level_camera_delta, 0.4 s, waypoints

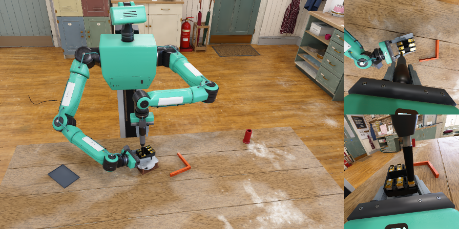R -96 1083 1113, 78 26 56, 58 0 -81, 66. L -104 904 1079, 0 100 1, 99 -1 16, 34. Base. Camera 1166, 3 58 81, 100 -5 0

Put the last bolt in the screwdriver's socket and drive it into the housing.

R500500501500500500490 L500505500500500500490 B500500500
